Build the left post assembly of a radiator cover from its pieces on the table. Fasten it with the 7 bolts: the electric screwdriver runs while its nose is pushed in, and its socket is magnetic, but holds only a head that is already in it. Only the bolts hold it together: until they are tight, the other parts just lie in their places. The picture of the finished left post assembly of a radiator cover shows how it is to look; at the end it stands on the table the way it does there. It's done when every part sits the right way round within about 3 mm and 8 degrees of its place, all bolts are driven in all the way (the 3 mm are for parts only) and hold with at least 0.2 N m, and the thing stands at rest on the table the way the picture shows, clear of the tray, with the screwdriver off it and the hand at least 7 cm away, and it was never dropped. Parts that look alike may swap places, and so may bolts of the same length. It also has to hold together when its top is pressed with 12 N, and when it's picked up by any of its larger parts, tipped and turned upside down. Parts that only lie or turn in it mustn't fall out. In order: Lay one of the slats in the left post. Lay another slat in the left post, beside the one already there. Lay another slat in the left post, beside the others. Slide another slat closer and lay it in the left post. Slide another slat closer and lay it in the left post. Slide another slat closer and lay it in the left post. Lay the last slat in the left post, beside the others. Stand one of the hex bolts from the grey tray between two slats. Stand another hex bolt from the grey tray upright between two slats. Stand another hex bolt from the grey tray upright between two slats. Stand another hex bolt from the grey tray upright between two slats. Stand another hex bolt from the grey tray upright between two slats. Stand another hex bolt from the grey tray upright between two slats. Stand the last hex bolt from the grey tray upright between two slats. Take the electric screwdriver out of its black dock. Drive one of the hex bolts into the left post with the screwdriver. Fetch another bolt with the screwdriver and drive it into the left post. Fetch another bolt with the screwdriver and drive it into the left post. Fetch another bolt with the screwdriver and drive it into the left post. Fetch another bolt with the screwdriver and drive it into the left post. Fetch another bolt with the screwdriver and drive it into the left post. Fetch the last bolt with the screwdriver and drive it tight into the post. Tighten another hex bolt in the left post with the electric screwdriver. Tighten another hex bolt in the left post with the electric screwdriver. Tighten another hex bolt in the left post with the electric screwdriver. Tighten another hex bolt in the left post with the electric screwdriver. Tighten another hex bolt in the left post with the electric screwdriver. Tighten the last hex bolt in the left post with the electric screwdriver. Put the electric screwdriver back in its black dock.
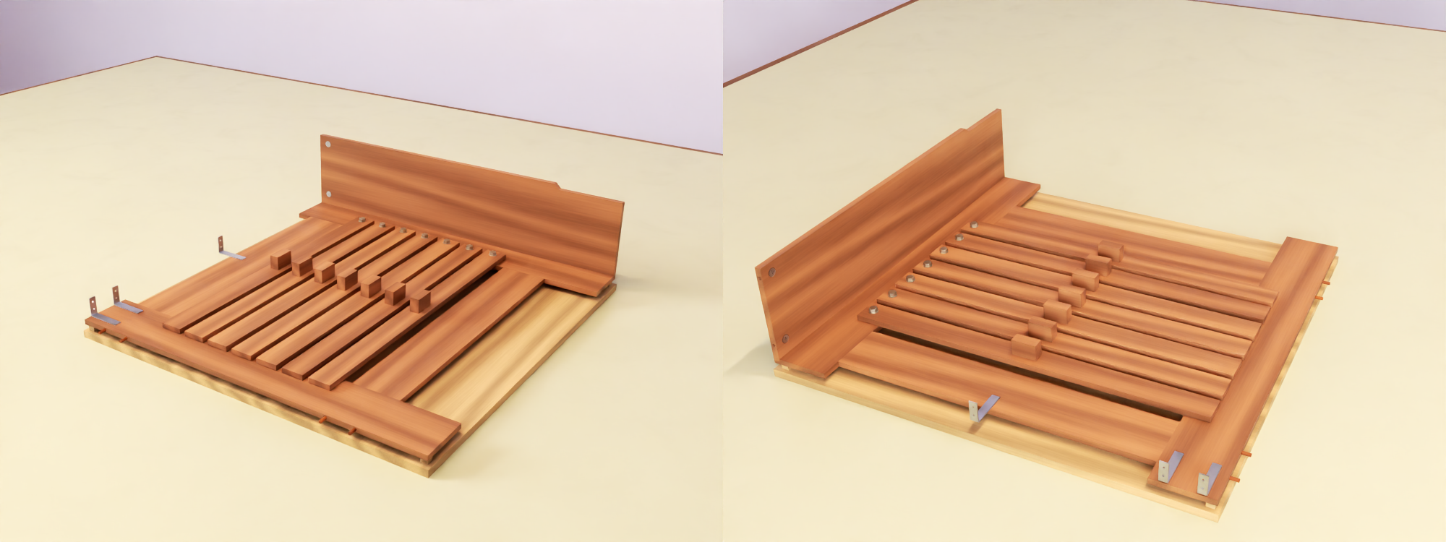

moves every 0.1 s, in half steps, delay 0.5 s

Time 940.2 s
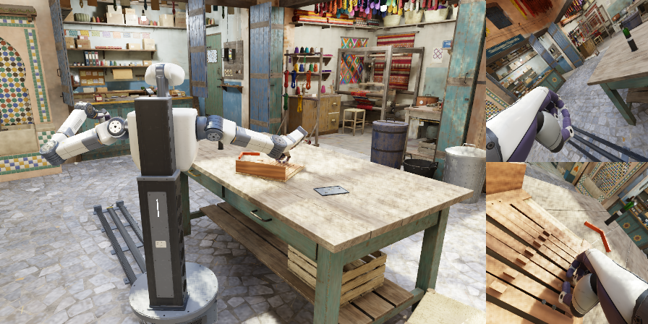C516 R560644743500600499414500551002t517535606i518559608m507544574r490540566l479539560e541599665 L298587747508591541481542411000t518460606i520449608m507456564r490458557l479459552e273598638

R507486512
R502496504
hold
hold
hold
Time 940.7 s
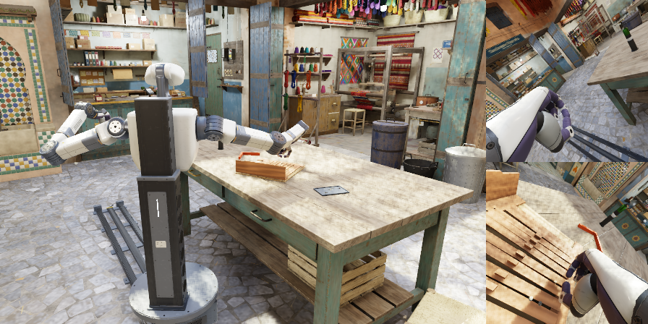C516 R562636746500600499414500551002t517535606i518559608m507544574r490540566l479539560e540595671 L298587747508591541481542411000t518460606i520449608m507456564r490458557l479459552e273598638

hold
hold
hold
hold
hold
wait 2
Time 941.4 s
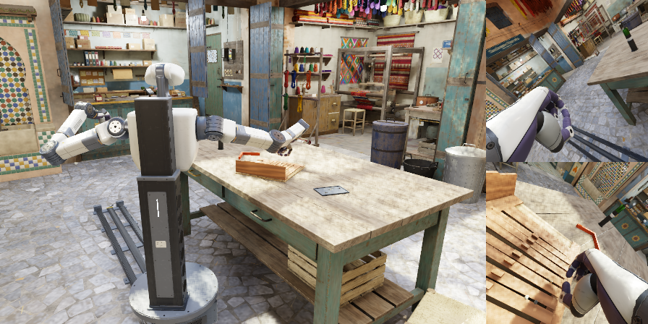C516 R562635747500600499414500551002t517535606i518559608m507544574r490540566l479539560e540594673 L298587747508591541481542411000t518460606i520449608m507456564r490458557l479459552e273598638

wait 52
R500504500t500504500i501495500
R500518500
R498534498t500504500i500495500
R498536498i500495500
R498530500
R498524500t500503500
R498520498t500504500
R498514496t500500499
R498508496t501502498i501496497m500500499r500500499l500500499
R498502496t501503498i501495497m500500497r500500497l500500497
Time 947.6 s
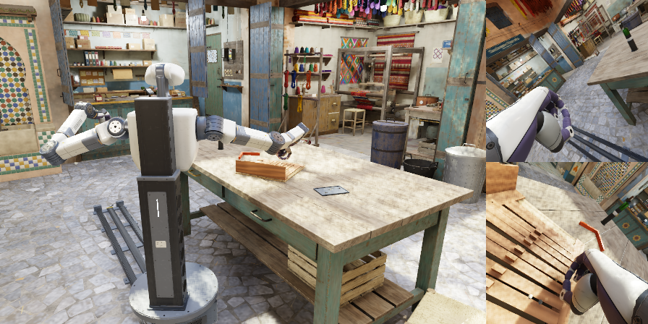C516 R562641747500600499414500551000t518539606i519553608m507544574r490540566l479539560e539596673 L298587747508591541481542411000t518460606i520449608m507456564r490458557l479459552e273598638

R496498494l501500497
R496500492m500500497r500500497
R496500492t500504498m500500497r500500497l501501498
R496500492m500500497r500500497l500500498
R496500494m500500497r500500497l500500498
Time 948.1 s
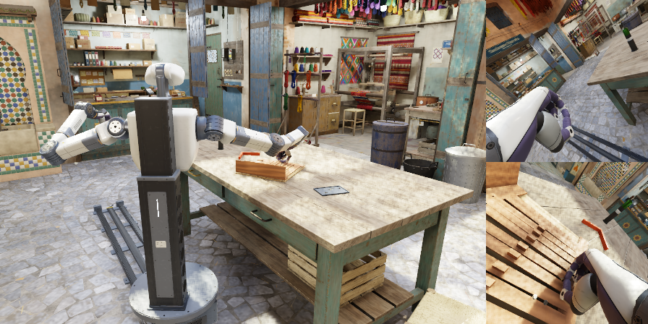C516 R562645747500600499414500551000t517540606i519551608m507544574r490540566l479539559e539598672 L298587747508591541481542411000t518460606i520449608m507456564r490458557l479459552e273598638

R496500494m500500497r500501497l500500498
R494500494m500500497
R496500494m500500497l500501499
R498500494r499501499l500501499
R498494498
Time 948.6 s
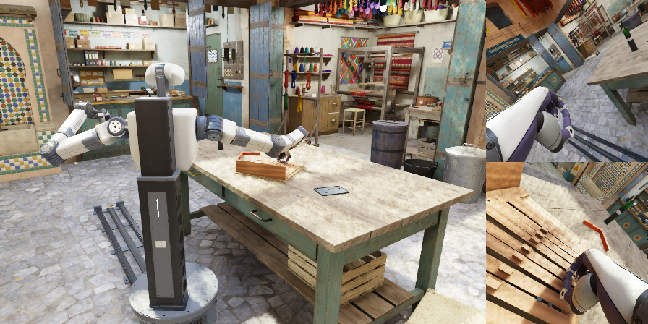C516 R561645745500600499414501551000t517540606i519551608m507544569r490540561l479540555e540599669 L298587747508591541481542411000t518460606i520449608m507456564r490458557l479459552e273598638

R500488500r500501499l500501499
R502480502r500501499e506486498
R504472504
R508464510
R509462518
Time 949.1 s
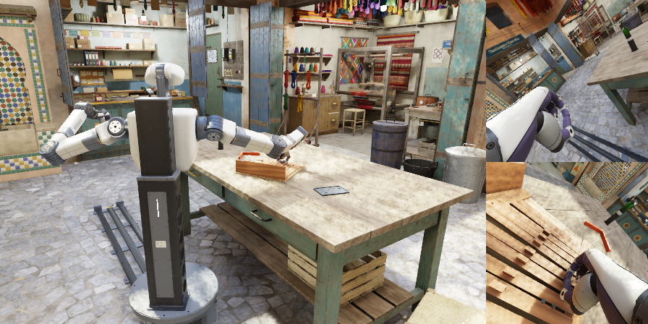C516 R560645743500600499414501551000t517540606i519551608m507544564r490541558l479541553e541599666 L298587747508591541481542411000t518460606i520449608m507456564r490458557l479459552e273598638

R511466523
R511474521
R506486510
R502494504
hold
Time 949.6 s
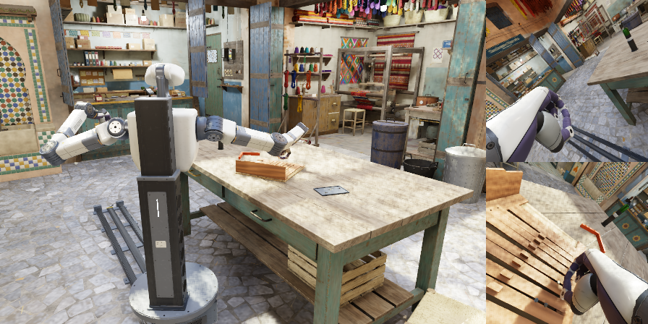C516 R561638745500600500414500551000t517540606i519551608m507544564r490542557l479542552e542596667 L298587747508591541481542411000t518460606i520449608m507456564r490458557l479459552e273598638

hold
hold
hold
hold
hold
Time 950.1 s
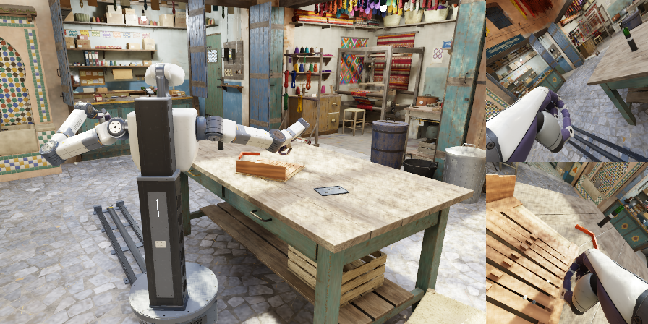C516 R563633748500600499414500551000t517540606i519551608m507544564r490542557l479542552e540593674 L298587747508591541481542411000t518460606i520449608m507456564r490458557l479459552e273598638

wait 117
R500492500
R500472498
R500448498
R500430500
R500432500
R500448500
R500470500500500500500
R500486500
hold
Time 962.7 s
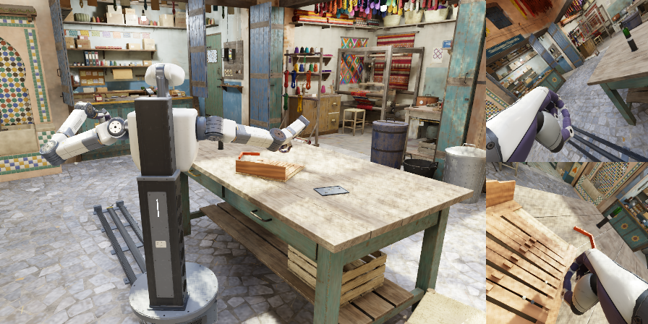C516 R563628748500600499414500551000t517540606i519551608m507544564r490542557l479542552e540591674 L298587747508591541481542411000t518460606i520449608m507456564r490458557l479459552e273598638

hold
hold
hold
hold
B500500498
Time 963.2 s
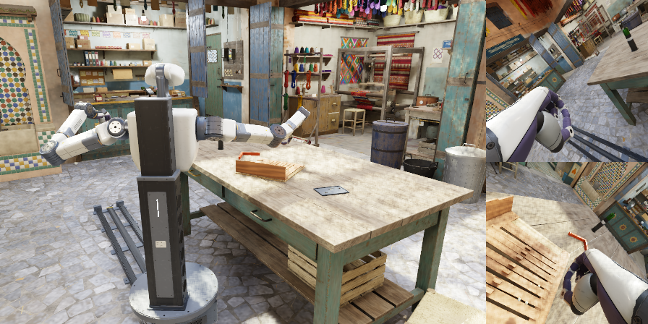C516 R563616748500600500414500551000t517540606i519551608m507544564r490542557l479542552e541587675 L298587747508591541481542411000t518460606i520449608m507456564r490458557l479459552e273598638

B502501491
B504502478
B506504463
B508506451
B509507441
B510509433
B511510428
B511510426
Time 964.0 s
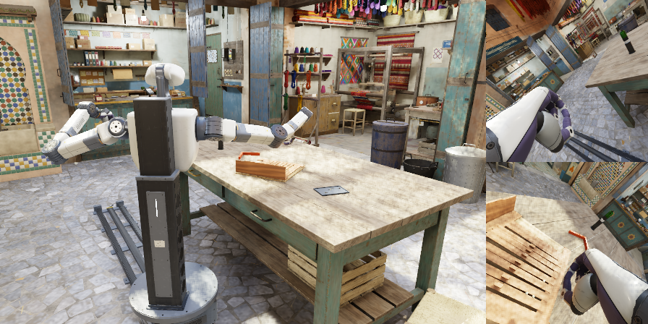C516 R567616742500600500416500555000t517540606i519551608m507544564r490542557l479542552e542587672 L303587753510591541477542412000t518460606i520449608m507456564r490458557l479459552e273598643

B510511427
B508511431
B507510437
B506509447
B504507459
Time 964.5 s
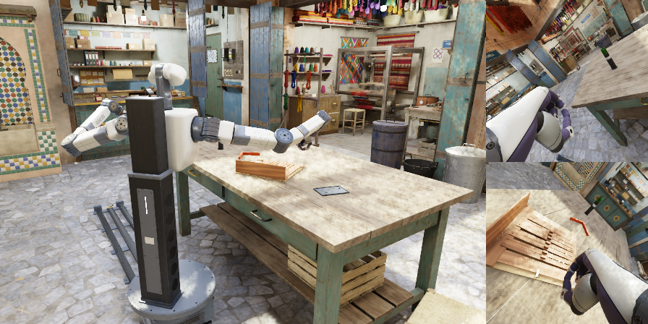C516 R587616706500600500432500573000t517540606i519551608m507544564r490542557l479542552e546587646 L333587780519591537457542420000t518460606i520449608m507456564r490458557l479459552e277598679

B502505472
B501503485
hold
hold
hold
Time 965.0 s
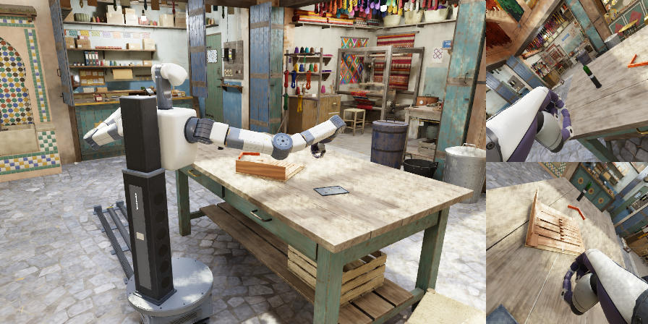C516 R596617667500600500451500587000t517540606i519551608m507544564r490542557l479542552e542587617 L366587798527591532439542432000t518460606i520449608m507456564r490458557l479459552e290598715

hold
hold
hold
hold
hold
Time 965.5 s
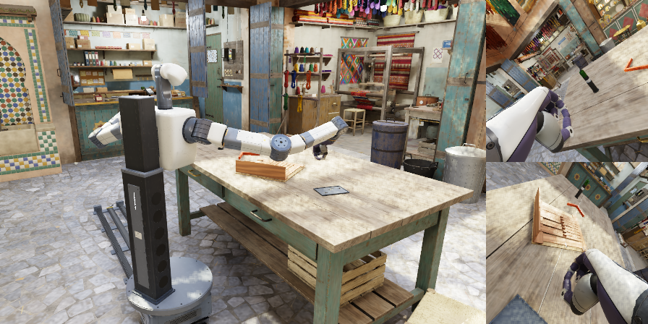C516 R597617661500600500455500589000t517540606i519551608m507544564r490542557l479542552e540587610 L372587801529591531437542435000t518460606i520449608m507456564r490458557l479459552e294598722

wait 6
R500502498500502500500t501506497i501494497m500500501r500500501l500500501
R504506492500506500500t502512493i503489493l500499501
R509512484500514500500t502513492i503489492
R513518473502524500500t501508495i501494495m499500502r500500502l501499502
R518524465502530500500t501500499i500503499m500498504l501498503
R520528461502532500500t500496500i498508500m500499508r500498506l500499506
R520530461504534500500t500494501i496509501m500500506l500499505
R522530459504536500500m499501505r500499505l500500503
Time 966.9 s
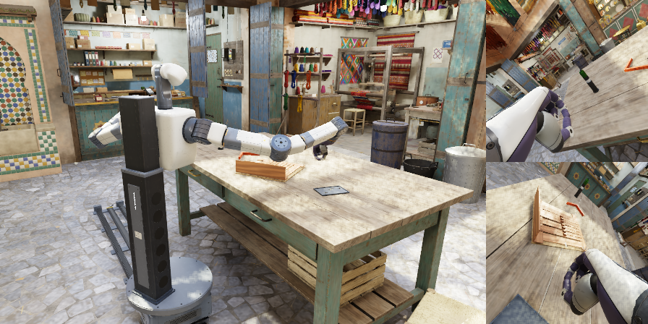C516 R597617660500600500456500590000t517540606i519550608m507544565r490542558l478541553e540587610 L372587801529591531437542435000t518460606i520449608m507456564r490458557l479459552e294598722

R522530459502536500500r500500502
R520532461502536498500m500500501
R518536465502532498500
R513542471502526500500
R511546479502518500500
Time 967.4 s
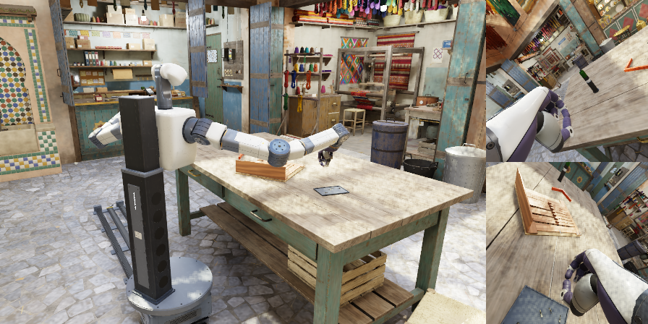C516 R601623652500600501481499598000t518537606i519557607m507543572r490540564l479539558e537590598 L372587801529591531437542435000t518460606i520449608m507456564r490458557l479459552e294598722

R506540490
R502532498
R500516500
hold
R500500500
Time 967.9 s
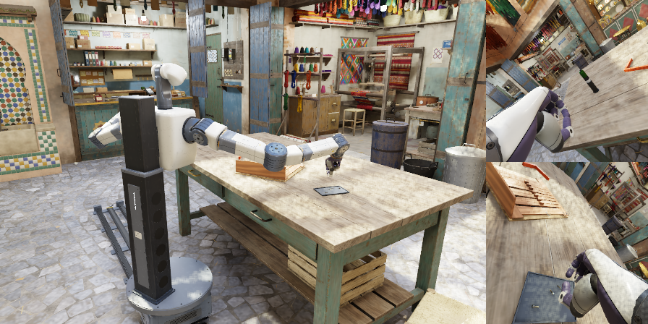C516 R606632642500600503510497599002t518534606i518559608m506543574r490540566l479539559e532591587 L372587800529591531437542435000t518460606i520449608m507456564r490458557l479459552e294598722

hold
hold
hold
hold
hold
hold
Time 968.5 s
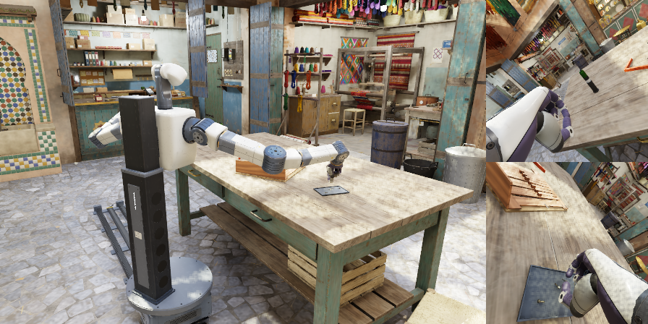C516 R607639641501600504514496599002t518534606i518559608m506543574r490540566l479539559e531593586 L372587801529591531437542435000t518460606i520449608m507456564r490458557l479459552e294598722

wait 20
R500502500
R502518500
R504532502498502500500
R504536502
R504530500
R502528500
R502524500
R502518500
R502514500
R500510500
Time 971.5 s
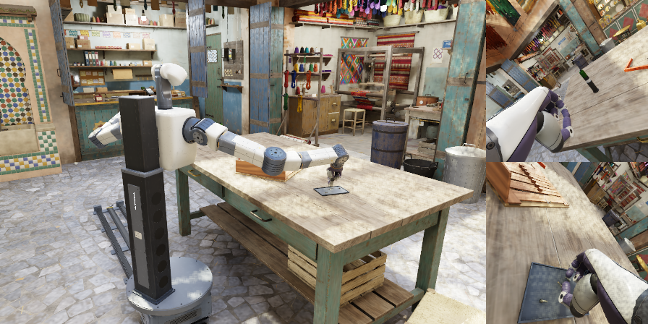C516 R608644641501600503514497599002t518534606i518559608m506543574r490540566l479539559e531596588 L372587801529591531437542435000t518460606i520449608m507456564r490458557l479459552e294598722

R500508500
hold
hold
hold
hold
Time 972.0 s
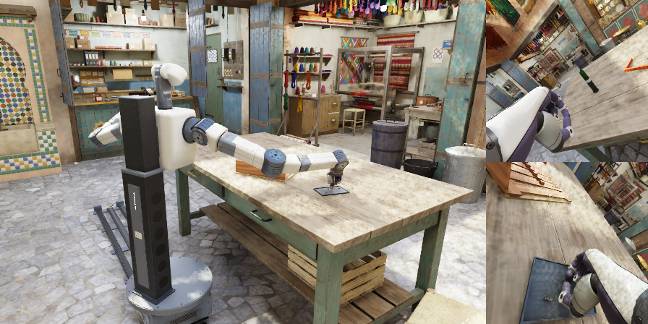C516 R608650641501600503514497599002t518534606i518559608m506543574r490540566l479539559e531598590 L372587801529591531437542435000t518460606i520449608m507456564r490458557l479459552e294598722

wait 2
Rt500505500i500495500
R500504500
hold
Ri501496500
Rt500502500i501496500
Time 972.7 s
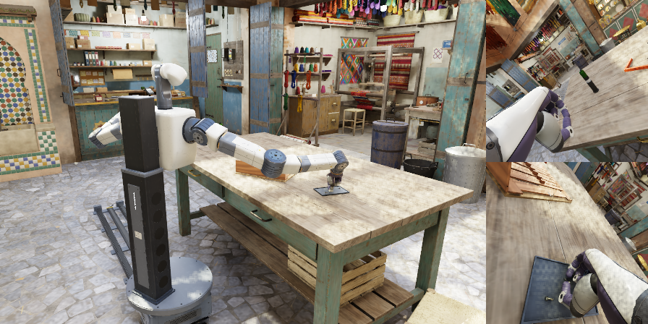C516 R608650641501600503514497599002t518535606i518559608m506543574r490540566l479539559e531599590 L372587800529591531437542435000t518460606i520449608m507456564r490458557l479459552e294598722

Rt500502500i500497500
Rt500500499i500500499
R500500500i500500499m500500498r500500499l500500499
R500496500r500500498l500500498
R500488500i500499500m500500497
